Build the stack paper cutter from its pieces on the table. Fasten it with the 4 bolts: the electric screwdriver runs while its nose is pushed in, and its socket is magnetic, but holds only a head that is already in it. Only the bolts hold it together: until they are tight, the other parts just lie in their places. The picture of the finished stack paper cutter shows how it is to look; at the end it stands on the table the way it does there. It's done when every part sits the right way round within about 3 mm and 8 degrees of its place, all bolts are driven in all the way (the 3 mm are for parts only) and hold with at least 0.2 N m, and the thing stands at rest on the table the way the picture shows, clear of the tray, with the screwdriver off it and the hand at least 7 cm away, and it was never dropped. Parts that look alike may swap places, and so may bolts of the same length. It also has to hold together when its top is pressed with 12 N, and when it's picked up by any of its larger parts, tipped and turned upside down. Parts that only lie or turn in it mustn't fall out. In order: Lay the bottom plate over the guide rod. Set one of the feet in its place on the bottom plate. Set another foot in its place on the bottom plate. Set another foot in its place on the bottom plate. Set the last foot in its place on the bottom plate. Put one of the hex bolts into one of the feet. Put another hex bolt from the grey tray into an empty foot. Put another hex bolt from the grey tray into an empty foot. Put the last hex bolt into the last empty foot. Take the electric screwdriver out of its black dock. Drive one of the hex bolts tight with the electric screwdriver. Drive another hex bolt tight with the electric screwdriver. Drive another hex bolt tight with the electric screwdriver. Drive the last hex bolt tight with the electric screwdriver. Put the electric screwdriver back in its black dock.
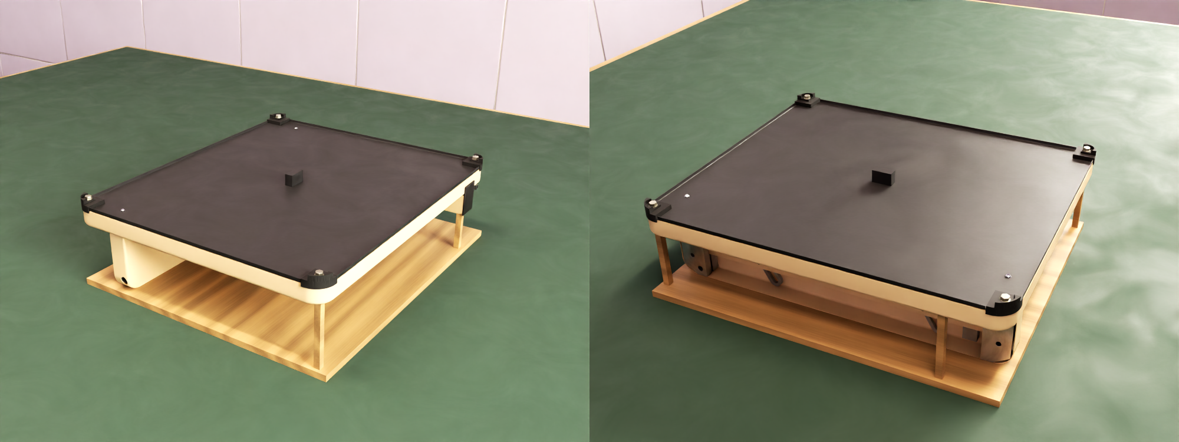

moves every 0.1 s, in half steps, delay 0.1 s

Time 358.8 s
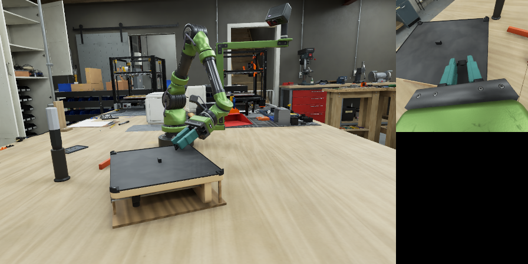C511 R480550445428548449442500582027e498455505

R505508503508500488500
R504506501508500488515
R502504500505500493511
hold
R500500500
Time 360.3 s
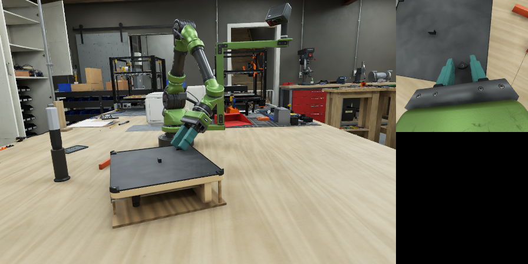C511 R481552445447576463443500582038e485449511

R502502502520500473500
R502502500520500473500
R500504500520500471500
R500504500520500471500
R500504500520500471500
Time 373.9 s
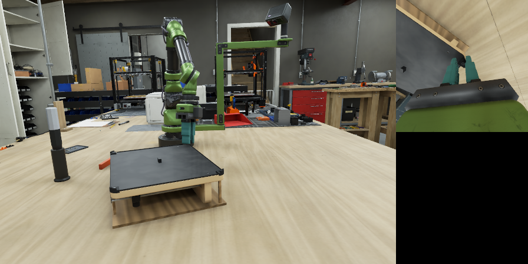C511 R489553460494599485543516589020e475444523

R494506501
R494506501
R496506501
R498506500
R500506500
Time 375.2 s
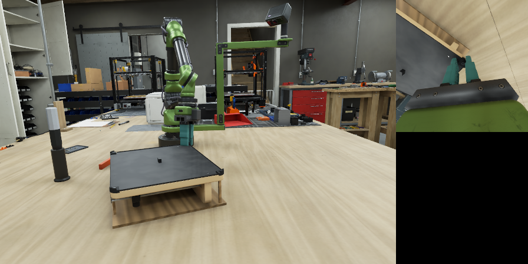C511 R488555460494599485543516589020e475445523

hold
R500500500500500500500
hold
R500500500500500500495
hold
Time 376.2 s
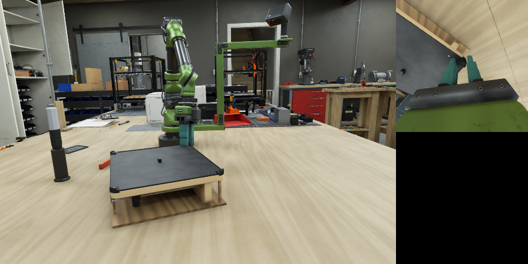C511 R488554460494599485543517589025e475444523

R497500495
R497500497
R497500497
hold
hold
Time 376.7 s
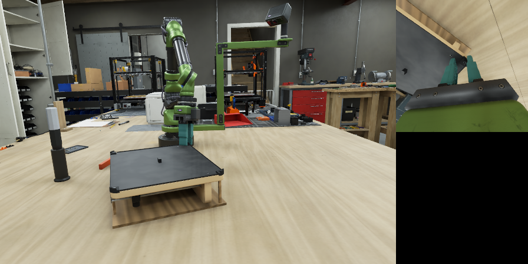C511 R487554459494599485543516589026e475445523

R500500500
R500500502
R500500502
R500500502
hold
hold
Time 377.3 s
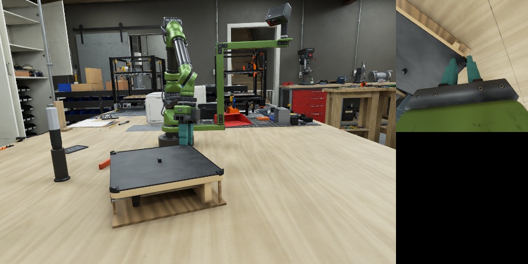C511 R487554459494599484543517589025e475444523

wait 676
R500492500
R500482500
R492474502
R478470503502500500495
R447474502502502502500
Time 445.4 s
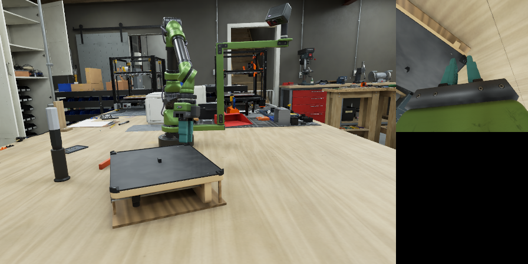C511 R487551459494599484543517589025e474444526

R418482502502504502500
R403490506505506503495
R397494509505506505500
R396492512505506505495
R399490517507506505500
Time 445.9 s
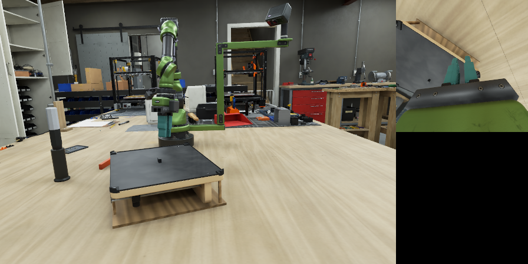C511 R466546461492599488546515588016e471443530

R401492525507508505500
R403496533505508505500
R403498541505506505500
R405498551505506505500
R408498556507506505503
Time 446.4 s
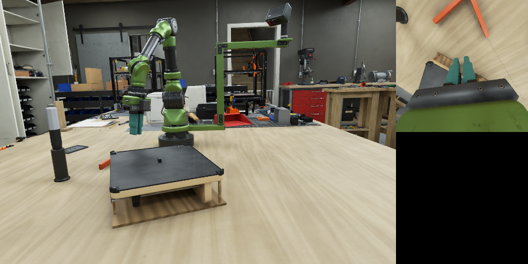C511 R440545468488599494550511586011e469443531

R413500557507506505500
R415500557507508505500
R415500559505506505500
R416500562507506505503
R417500566507506505495
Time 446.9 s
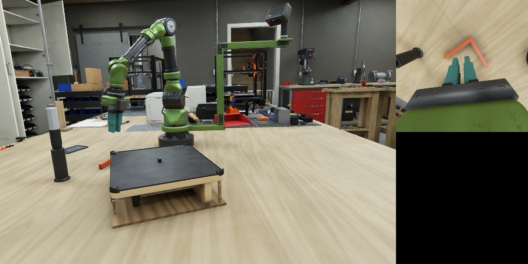C511 R414545485484599500555508583015e466443531

R420500570507508505500
R422502571505508503500
R424502569505508505500
R423504567507506505500
R420510564507506505500
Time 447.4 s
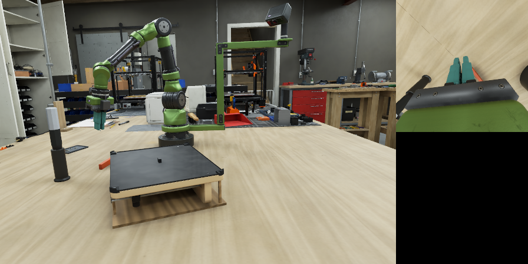C511 R393545503481598507561506579008e460445526

R420518562507506503500
R419526558507508505500
R419534551507508503500
R416540546507508505500
R415542542505506505500
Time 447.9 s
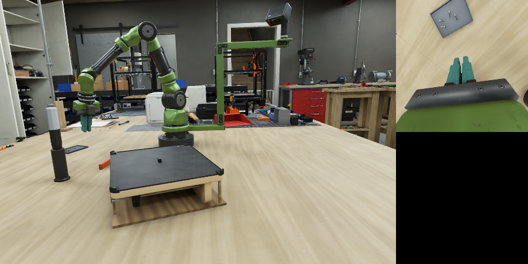C511 R371552518481597515566502576008e443452515

R415542540505506505500
R419542539505506503500
R437546531505506503500
R459548520505504503500
R479540509
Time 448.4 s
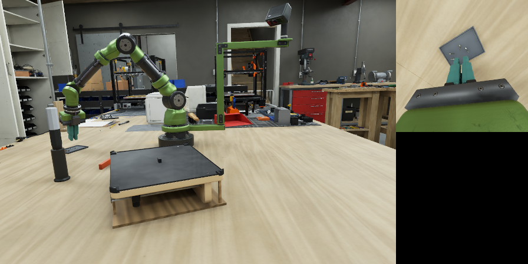C511 R352563529479596521570500572008e425464512

R492528502
R498516498
hold
hold
hold
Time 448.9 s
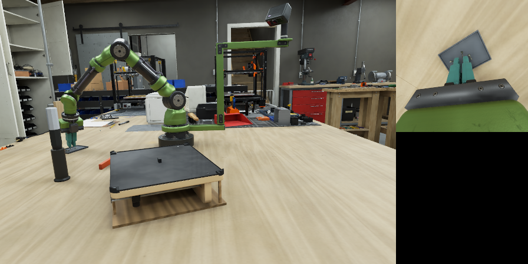C511 R350569529478595521570500572008e423466511

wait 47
R500500502
R498502502
R497502505500502500500
R494504508
R492504510
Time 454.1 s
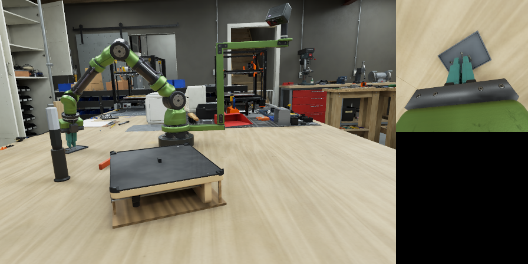C511 R349569530479595522571500571008e422466511

R494504508
R494504508
R494504508
R494506508e494508493
R493506506500502500500
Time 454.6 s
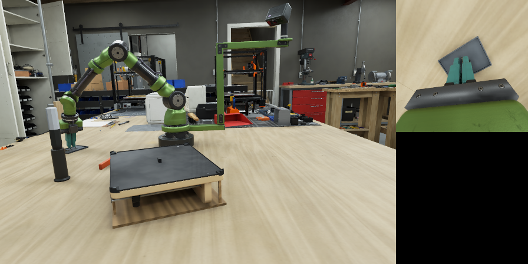C511 R347570532479595521571500571008e421467512

R493504506
R492504508e495508495
R494504508
R494504508
R494504508
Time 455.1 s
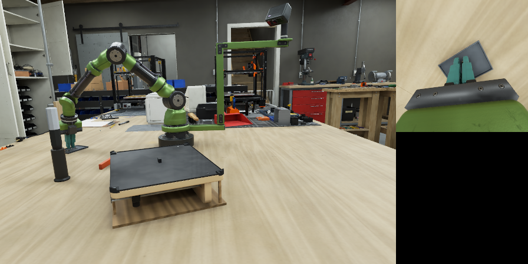C511 R345572534479595522571500570008e419470511

R495504505
R497504503500502502500
R498504502
R500506502
R500506500
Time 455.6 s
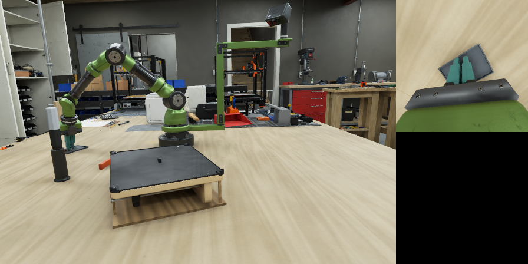C511 R345573535478595522572500570008e418471511

R500506498
R500500500
hold
R500500500
hold
hold
hold
R500500500500500500491
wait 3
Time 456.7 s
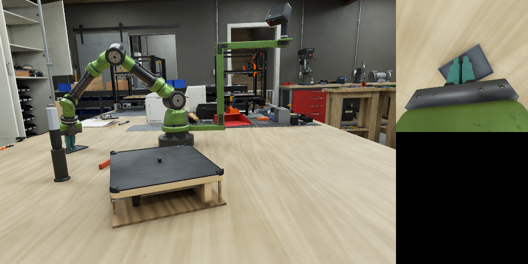C511 R345573535478595522572500570006e418471511

hold
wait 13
R500496500
R500490500
R503478497
R508464490
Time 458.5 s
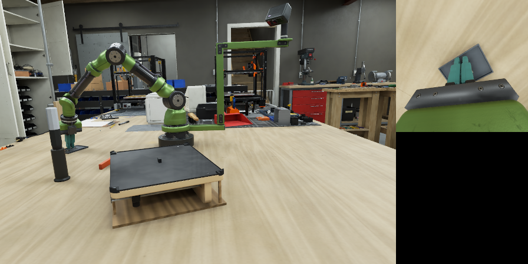C511 R345571535478595522572500570006e418470511

R518452479
R537448465
R552448451
R560448441500498498500
R563450436
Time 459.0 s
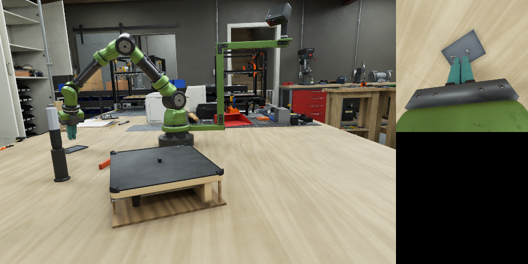C511 R353559526478595522572501570006e429462509

R563452434
R563456434502500500500
R563462436
R563470436
R565478434e553484500
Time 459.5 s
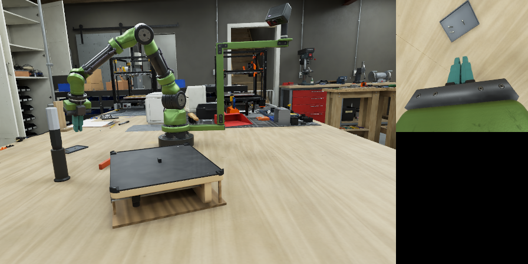C511 R372546508478595522571500570006e450452509

R568486429
R571494426500498498500
R571500424
R571502426
R571500426
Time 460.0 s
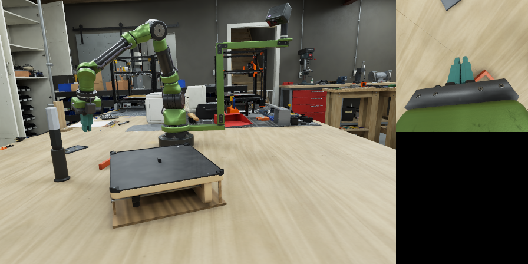C511 R389544490478595522570500571006e460450509

R573500426
R571502426
R569502427500498500500
R569502427
R570504429
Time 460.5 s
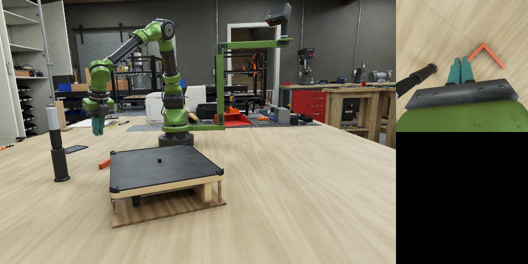C511 R410544469478595522570500572006e469450505

R570506429e530514470
R574506428
R574508428
R572508428
R572510428500498500500
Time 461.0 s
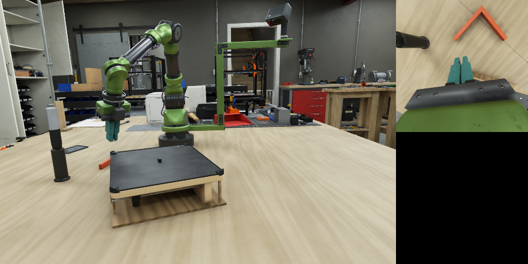C511 R427546452478595522570500572006e475454499

R570512429
R565514434
R548518450
R532520468
R513518485
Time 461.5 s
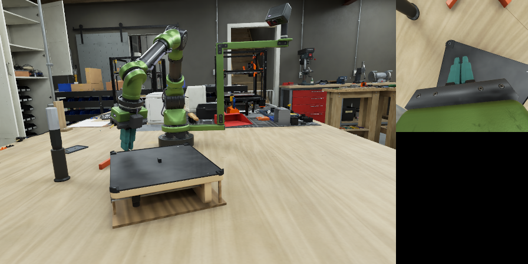C511 R444550435477595522569500572006e481462488

R503512495
R500506500
hold
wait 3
R498502500
hold
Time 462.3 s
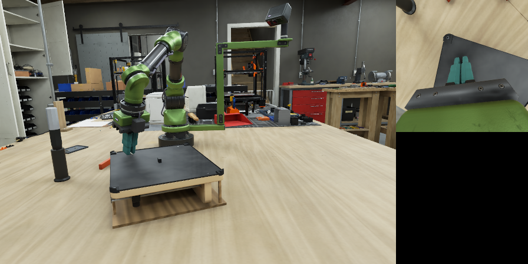C511 R444552434477595522569500572006e481463487

R500504500
R500506500
R500506500
R500506500
R500504500
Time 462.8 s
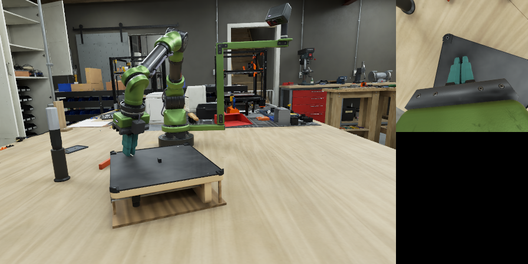C511 R444553434477595522569500572006e481463487

R500500500
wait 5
R500500500500500500515
R500500500500500500505
hold
hold
hold
R500496500
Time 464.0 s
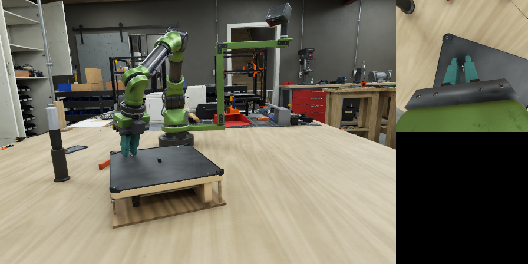C511 R444553434477595522569500572011e481463487

R500490500
R508484490
R524486478
R531490472
R526492478
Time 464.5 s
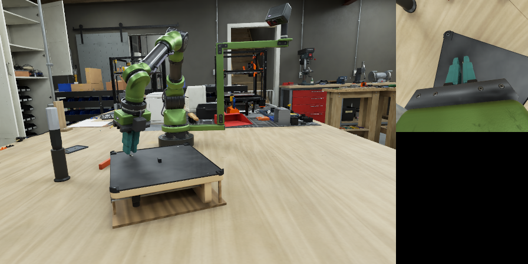C511 R447550431477595522569500572011e482464486

R515494486
hold
R502500498
hold
hold
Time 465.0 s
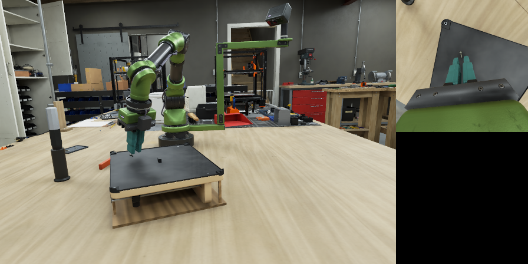C511 R450549429477595522569500572011e483465485

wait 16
R498502502498502498500
R495502505497506495500
R492506508494512493500
R491510512494518491500
R491510512493518489500
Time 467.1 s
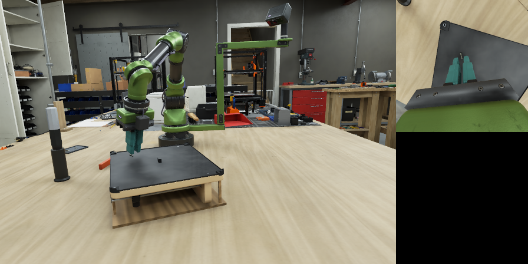C511 R449551430482596520573499568011e481463486

R492506510491516486500
R495504505483508479500
R498502502478504476500
R498500500473500473500
R500500500473500473500
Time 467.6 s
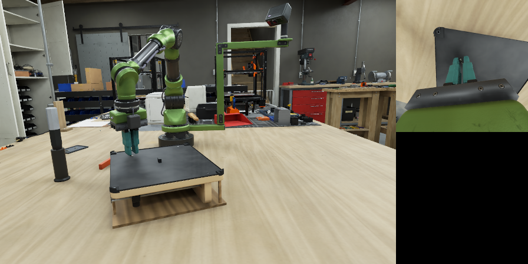C511 R447552432499600510579495561011e475459490

R498500500473500471500
R500502500473500473500
R500502500471500474500
R500500502473500473500
R498498502473500471500
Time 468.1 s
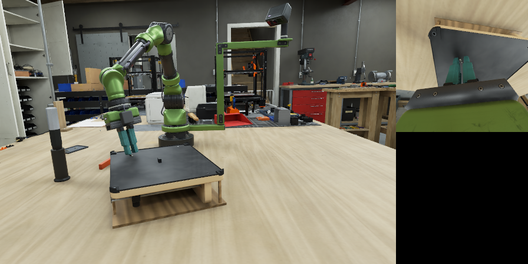C511 R447552432526595482577491563011e464454499

R500500502473500473500
R500500500471500474500
R500500500474500475500e469506501
R500500500479500478500
R500498498482498486500
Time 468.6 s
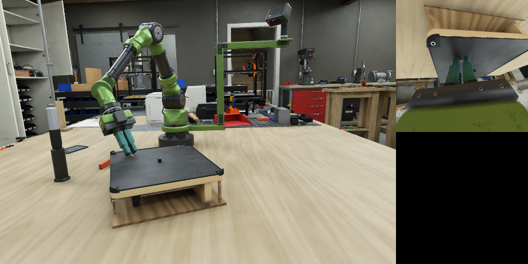C511 R447552432547579461575488566011e455455501

R500500498488498492500
hold
hold
hold
hold
hold
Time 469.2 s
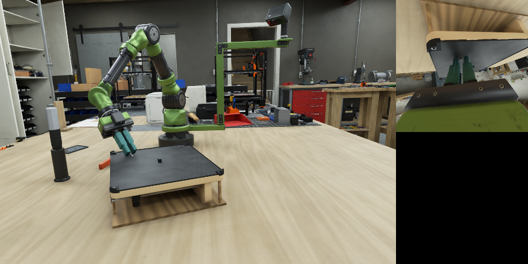C511 R447552432551574456573489567011e453455501

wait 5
R502498500493500497500
R502498498487498497500
R500498498485496497500
R502500498485496497500
R502498498485498495500
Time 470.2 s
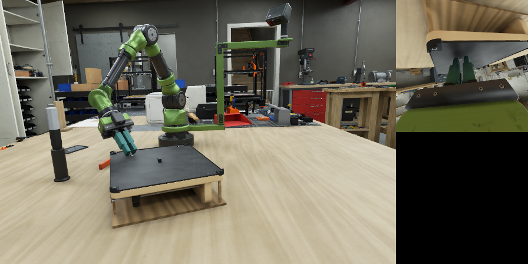C511 R447551431554568450572494569011e451455501

R502498498483498496500
R500498498483498496500
R500500498483498496500
R502500498485496495500
R500502498487498495500
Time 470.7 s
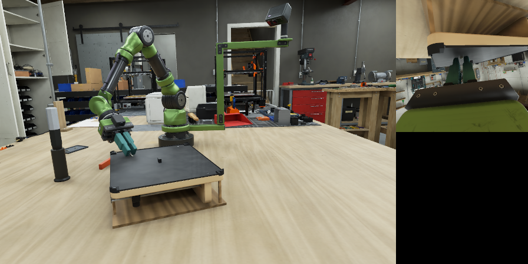C511 R448551431557558442571502571011e447457501

R500502500
R502502502
R502504500498500500500
R500506500
hold
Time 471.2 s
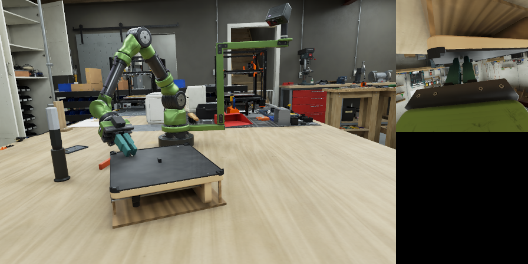C511 R448551431558553439570505571011e445458501

hold
R500500500500500500500
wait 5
R500500500500500500489
hold
hold
hold
